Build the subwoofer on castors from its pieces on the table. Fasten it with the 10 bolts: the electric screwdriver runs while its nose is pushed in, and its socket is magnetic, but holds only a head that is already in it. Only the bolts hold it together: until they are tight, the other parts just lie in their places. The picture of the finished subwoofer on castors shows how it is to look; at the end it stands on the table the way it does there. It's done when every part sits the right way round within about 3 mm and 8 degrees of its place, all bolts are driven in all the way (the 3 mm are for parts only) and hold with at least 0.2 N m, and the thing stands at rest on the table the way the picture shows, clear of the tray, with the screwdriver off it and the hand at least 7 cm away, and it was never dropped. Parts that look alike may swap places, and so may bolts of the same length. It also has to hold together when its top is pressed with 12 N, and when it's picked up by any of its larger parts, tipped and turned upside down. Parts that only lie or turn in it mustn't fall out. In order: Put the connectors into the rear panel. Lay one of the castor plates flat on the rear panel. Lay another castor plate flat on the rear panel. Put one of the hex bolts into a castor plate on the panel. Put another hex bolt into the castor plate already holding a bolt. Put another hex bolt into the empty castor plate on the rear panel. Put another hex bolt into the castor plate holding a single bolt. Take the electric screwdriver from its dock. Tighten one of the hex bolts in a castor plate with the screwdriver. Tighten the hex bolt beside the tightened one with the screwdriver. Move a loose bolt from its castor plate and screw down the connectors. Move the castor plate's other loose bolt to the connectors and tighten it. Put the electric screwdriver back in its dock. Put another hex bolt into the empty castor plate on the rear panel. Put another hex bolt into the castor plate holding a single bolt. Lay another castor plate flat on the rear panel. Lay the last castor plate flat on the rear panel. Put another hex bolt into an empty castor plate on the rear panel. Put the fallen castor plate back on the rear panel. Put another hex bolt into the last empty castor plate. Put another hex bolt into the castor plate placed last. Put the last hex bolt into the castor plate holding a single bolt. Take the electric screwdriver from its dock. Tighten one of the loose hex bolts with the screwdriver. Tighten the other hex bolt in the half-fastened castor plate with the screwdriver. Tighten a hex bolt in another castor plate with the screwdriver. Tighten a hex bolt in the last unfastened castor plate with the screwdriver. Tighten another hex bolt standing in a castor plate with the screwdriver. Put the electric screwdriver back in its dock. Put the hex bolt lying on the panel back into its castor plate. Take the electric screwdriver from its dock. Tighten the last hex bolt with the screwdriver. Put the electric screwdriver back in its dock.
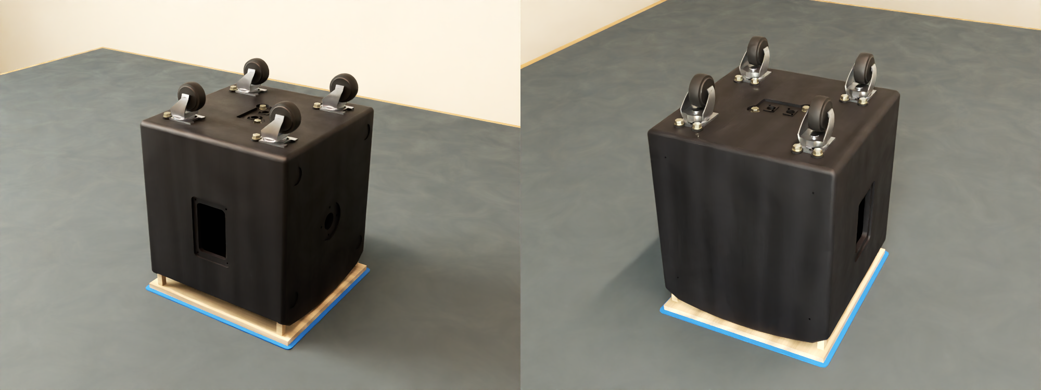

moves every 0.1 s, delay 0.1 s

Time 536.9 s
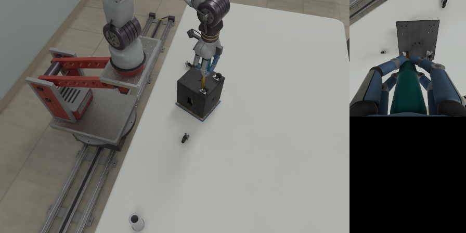C558 R528678416501600501563499578006t519489645i518511645m482510645r482490645e456578464

hold
R500504500
Rt499509496
R500503500
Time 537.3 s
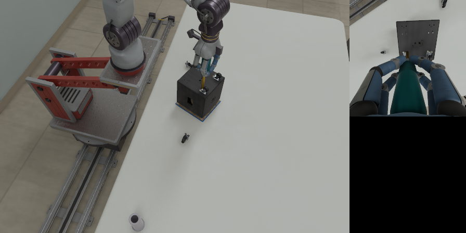C558 R528679416501600501563499578006t519489645i518511645m482510645r482490645e456578464

hold
hold
Ri500485493r500514493
R500504500i500486493
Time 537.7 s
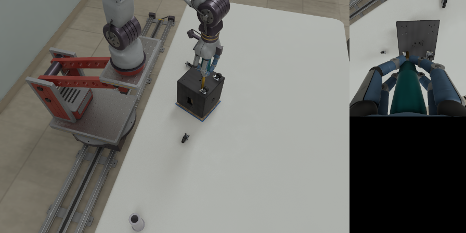C558 R528679416501600501563499578005t519489645i518510645m482511645r482490645e456578464

Rm500486493
hold
hold
hold
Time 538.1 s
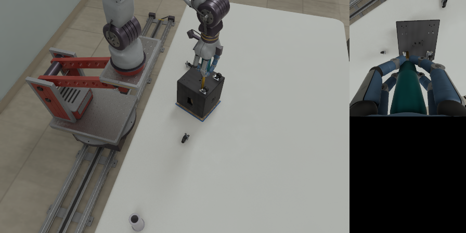C558 R528679416501600501563499578006t519489645i518511645m482510645r482490645e456578464

Rm500487493r500514493
hold
R500500500
R501496501
R503489504m500486493
R506481508
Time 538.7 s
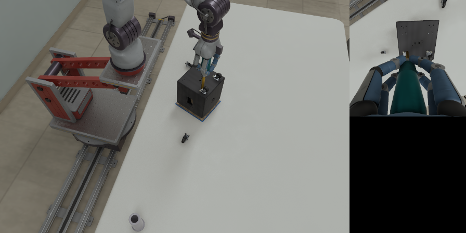C558 R528678416500600501563499578006t519489645i518510645m482510645r482489645e456578465

R512475513500499499500r500515493
R518478517
R523484522
R525489525
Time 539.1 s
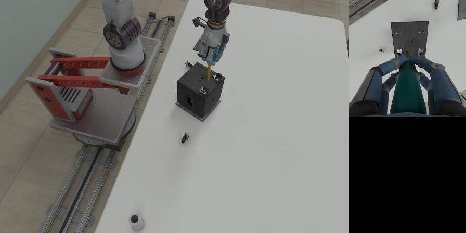C558 R533669422501600500562499578006t519489645i518511645m482510645r482489645e455577467

R521493521
R514496514
R507498507
R503499503
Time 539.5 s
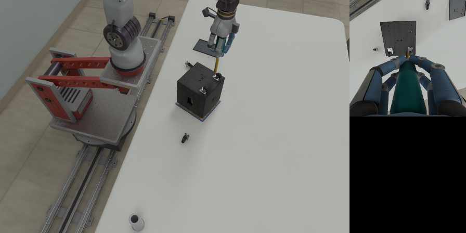C558 R541667430501600500562499578006t519489645i518511645m482510645r482489645e457578467

Rr500514493
Rm500487494
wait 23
R499503501
R498508503499500500500
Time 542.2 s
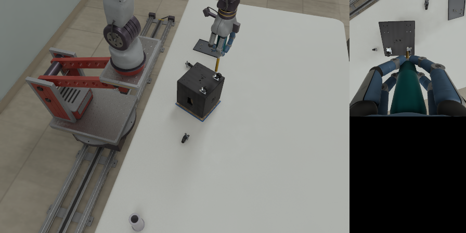C558 R541667431501600501562499578006t519489645i518511645m482510645r482489645e458578467

R497511504
R497512504
R498511503
R498510502
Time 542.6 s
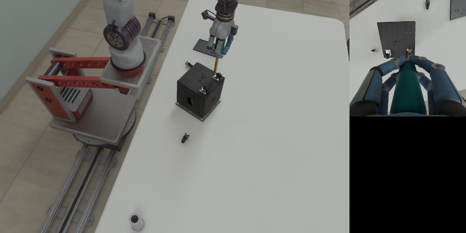C558 R540671432501600500562499578006t519489645i518511645m482510645r482489645e458578467

R499508500
R500507500
hold
R500500500
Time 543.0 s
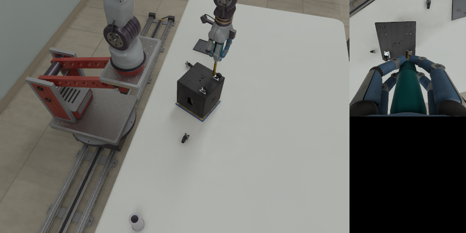C558 R540675432501600500562499578006t519489645i518511645m482510645r482489645e459578467

hold
hold
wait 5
R500501500
R500502500
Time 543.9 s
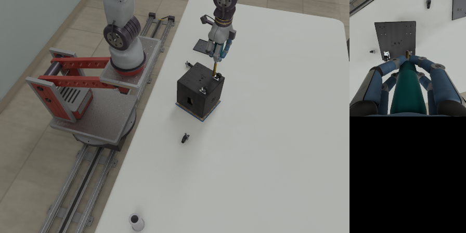C558 R540676432501600500562499578006t519489645i518511645m482510645r482489645e459578467

hold
R500500500
R500500499
hold
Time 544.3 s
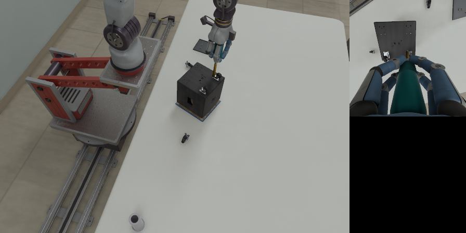C558 R540677432501600500562499578006t519489645i518511645m482510645r482489645e459578467

R501500499
R501499500
R501499501
R500500502
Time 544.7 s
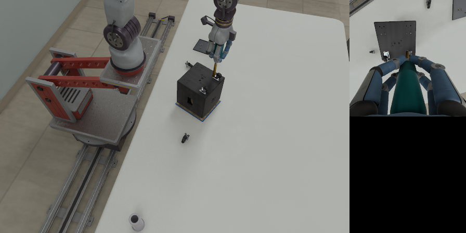C558 R540677432501600500562499578006t519489645i518511645m482510645r482489645e459578467

R498500502
hold
R498499500
R498499499
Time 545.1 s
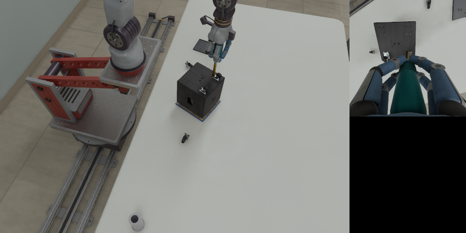C558 R540677432501600500562499578006t519489645i518511645m482510645r482489645e459578467

R499499498
R501499498
R502499498
R502499499
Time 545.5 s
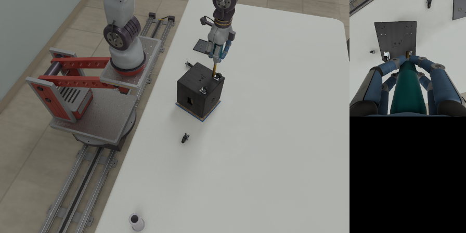C558 R540677432501600500562499578006t519489645i518511645m482510645r482489645e459578467

R502499500
R502499501
R502499502
R501500502
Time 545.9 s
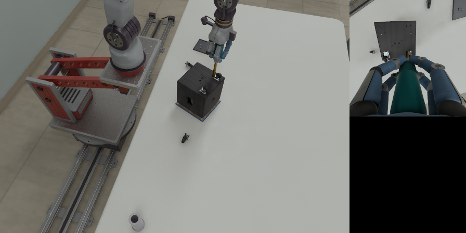C558 R540677432501600500562500578006t519489645i518511645m482510645r482489645e460578467

R499500502
R498500501
R498501500t499508496
R498501499
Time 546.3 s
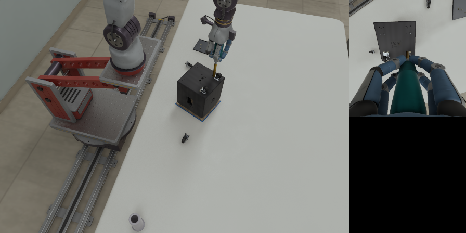C558 R540677433501600500562499578006t519489645i518511645m482510645r482489645e459578467

R499501499
R501500499t499509496
hold
hold
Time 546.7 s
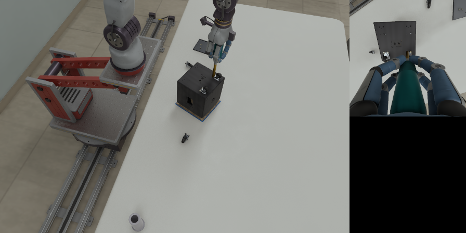C558 R540677432501600500562499578006t519489645i518511645m482510645r482489645e459578467

R500499500
hold
hold
hold
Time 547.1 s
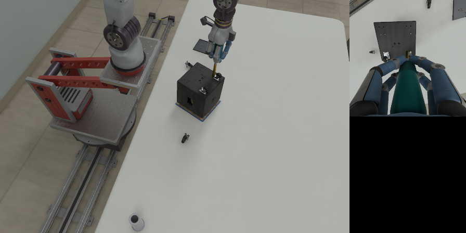C558 R540677432501600500562499578006t519489645i518511645m482510645r482489645e459578467

hold
hold
hold
R500498500
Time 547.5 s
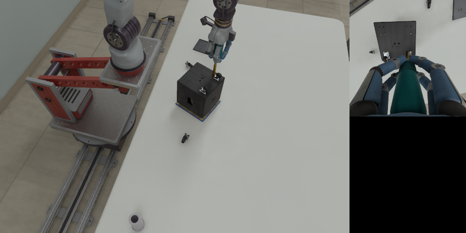C558 R540677432501600500562499578006t519489645i518511645m482510645r482489645e459578467

R500495500
R500490499
R502482498
R503477497
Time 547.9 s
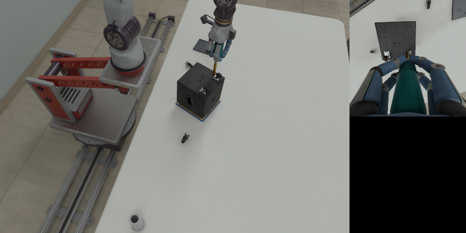C558 R540675432501600500562499578006t519489645i518511645m482510645r482489645e459578467

R503479497t499508496
R503485497
R503492498
hold
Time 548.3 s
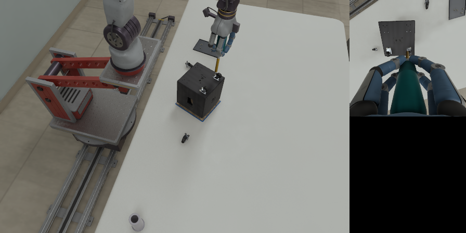C558 R541667431501600500562499578006t519489645i518511645m482510645r482489645e458578467

Rt499509496
Rm500486493
hold
hold
Rm500487493
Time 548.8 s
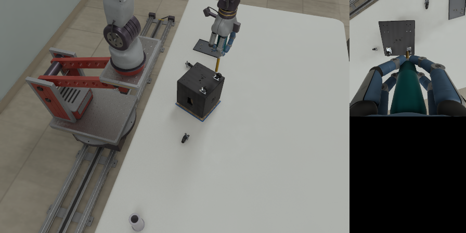C558 R542667431501600500562499578005t519489645i518511645m482510645r482489645e458578467

hold
hold
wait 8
R499499500
R495501501
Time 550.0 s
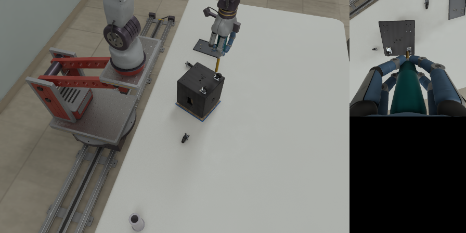C558 R542667431501600500562499578005t519489645i518511645m482510645r482489645e458578467

R488504503
R480507505
R476508506
R478508505
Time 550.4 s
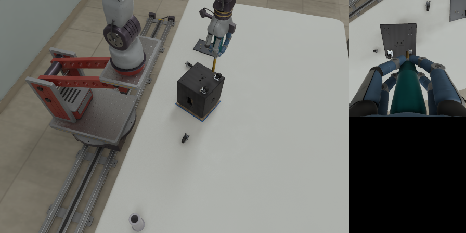C558 R537669432501600500562499578005t519489645i518511645m482510645r482489645e454577469

R484507503
R491503501
hold
hold
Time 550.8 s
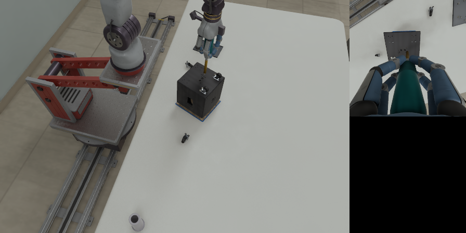C558 R530672433501600500562499578005t519489645i518511645m482510645r482489645e449576471

hold
hold
hold
hold
hold
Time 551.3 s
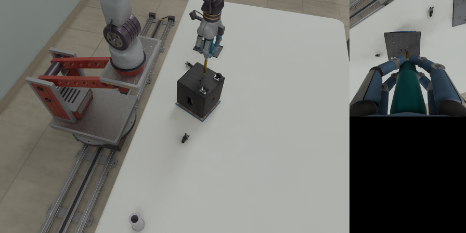C558 R530672433501600500562499578005t519489645i518511645m482510645r482489645e449576471

hold
hold
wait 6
R499501501
R497503502
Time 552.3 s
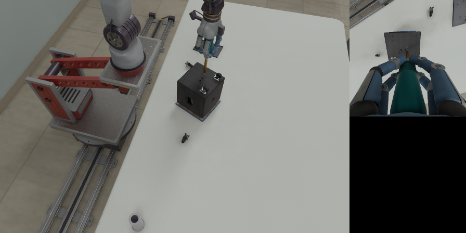C558 R530672433501600500562499578005t519489645i518511645m482510645r482489645e449576471

R496504503
R495504504
R497504503
R498504501
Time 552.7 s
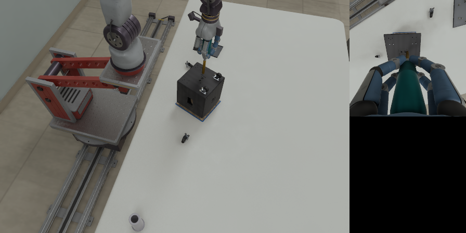C558 R528674434501600500562499578005t519489645i518511645m482510645r482489645e448576471

R500504500
R500502500
R500501500
hold
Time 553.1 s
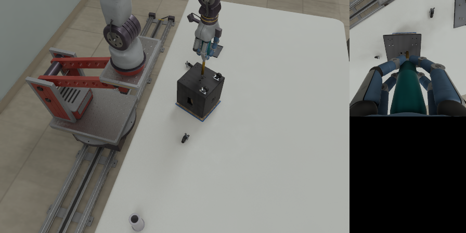C558 R528676434501600500562499578005t519489645i518511645m482510645r482489645e448576471

hold
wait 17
R499499501
R499500501
hold
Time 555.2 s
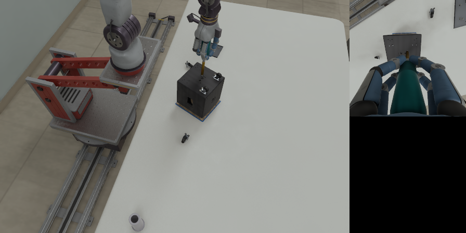C558 R528676435501600500562499578005t519489645i518511645m482510645r482489645e448576471

R500501500
R500501500
hold
R500500500
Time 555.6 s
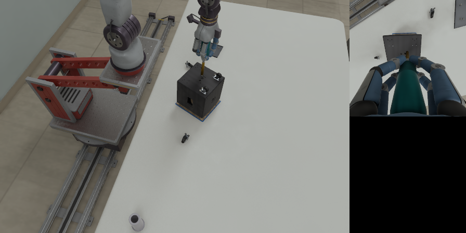C558 R528677435501600500562499578005t519489645i518511645m482510645r482489645e448576471

R500500500
R500500500
R500500500
R500501500
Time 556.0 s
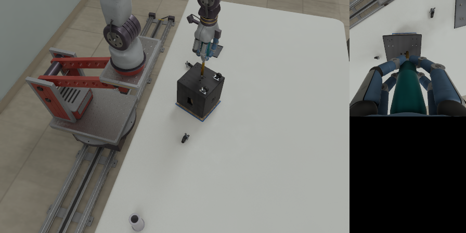C558 R528677435501600500562499578005t519489645i518511645m482510645r482489645e449576471

hold
hold
R500500500
hold
hold
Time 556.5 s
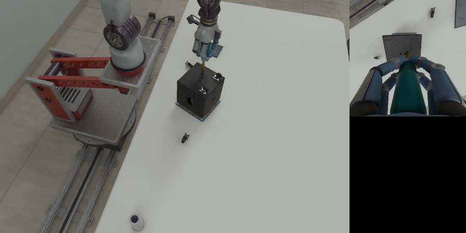C558 R528678435501600500562499578005t519489645i518511645m482510645r482489645e449576471

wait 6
R500500500
R499501500
hold
R499501500
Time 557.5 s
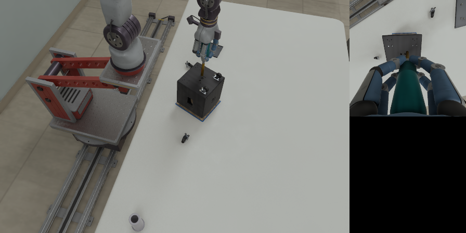C558 R528678435501600500562499578005t519489645i518511645m482510645r482489645e449576471

hold
R500501500
hold
R500502500
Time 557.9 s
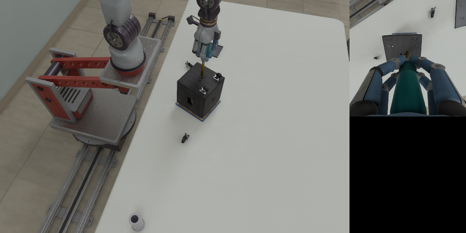C558 R528678435501600500562499578005t519489645i518511645m482510645r482489645e449576471

hold
hold
R499502500
hold
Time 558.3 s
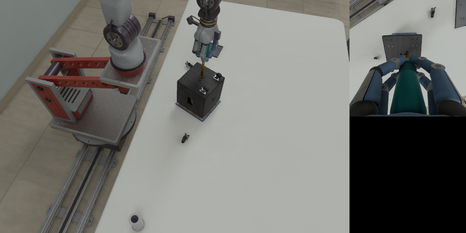C558 R528678435501600500562499578005t519489645i518511645m482510645r482489645e449576471

hold
hold
hold
R500502500
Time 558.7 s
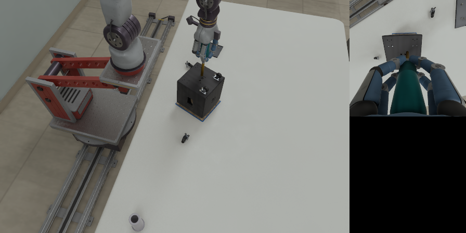C558 R528678435502600500562499578005t519490645i518511645m482510645r482489645e449576471

hold
R500503500
hold
hold
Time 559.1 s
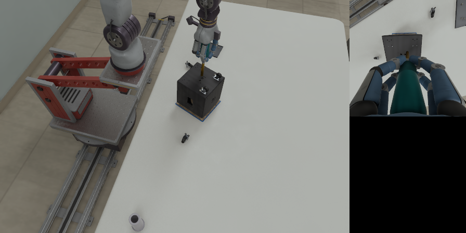C558 R528679435502600500562499578005t519490645i518511645m482510645r482489645e449576471

R500503500
hold
hold
hold
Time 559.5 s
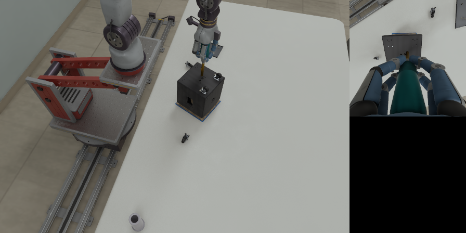C558 R528679435502600500562499578005t519490645i518511645m482510645r482489645e449576471

R500503500
hold
hold
R500503500
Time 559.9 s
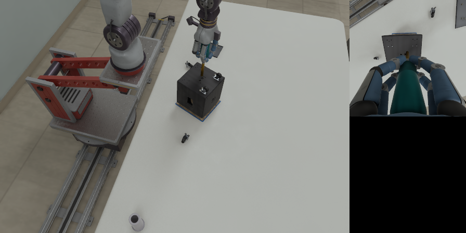C558 R528679435501600500562499578005t519490645i518511645m482510645r482489645e449576471

hold
hold
hold
R500503500
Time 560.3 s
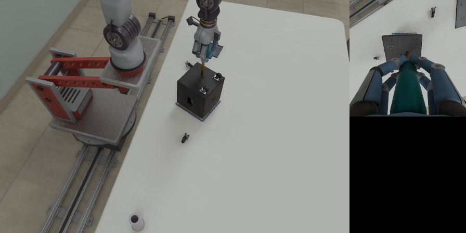C558 R528679435501600500562499578005t519490645i518511645m482510645r482489645e449576471

hold
hold
hold
R500503500
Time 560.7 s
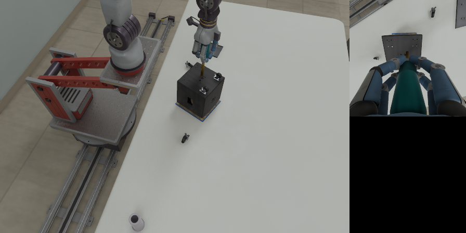C558 R528679435501600500562499578005t519490645i518511645m482510645r482489645e449576471

hold
hold
hold
R500503500
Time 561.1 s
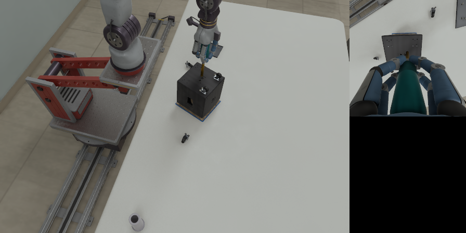C558 R528679435501600500562499578005t519490645i518511645m482510645r482489645e449576471

hold
hold
hold
hold
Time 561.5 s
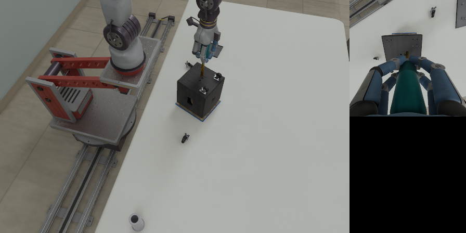C558 R528680435501600500562499578005t519490645i518511645m482510645r482489645e449576471

R500503500
Rr500513494
Ri500485493m500485493r500513494
Rr500514493
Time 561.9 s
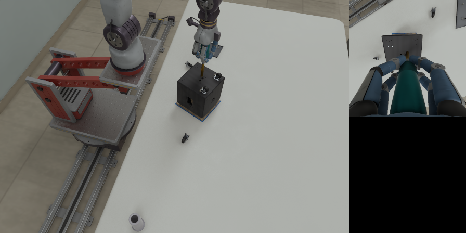C558 R528680435501600500562499578005t519489645i518511645m482510645r482490645e450576471

hold
hold
hold
hold
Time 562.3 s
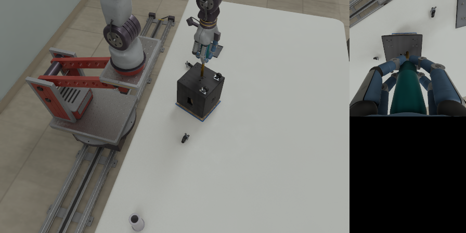C558 R528680435501600500562499578005t519489645i518511645m482510645r482490645e449576471

hold
hold
hold
hold
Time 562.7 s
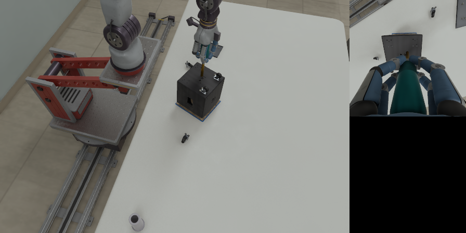C558 R528680435501600500562499578005t519489645i518511645m482510645r482490645e449576471

hold
hold
hold
hold
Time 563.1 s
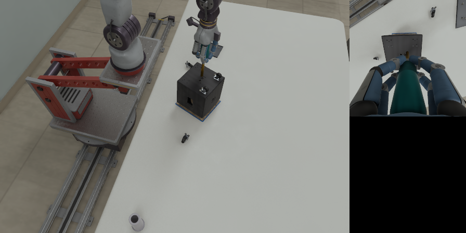C558 R528680435501600500562499578005t519489645i518511645m482510645r482490645e449576471

Rm500486494
hold
hold
hold
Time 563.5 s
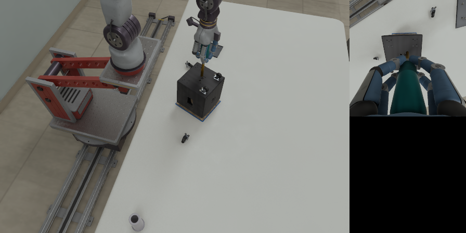C558 R528680435501600500562499578005t519489645i518511645m482510645r482490645e449576471

Ri500485493m500487494r500514494
hold
Rr500513494
hold
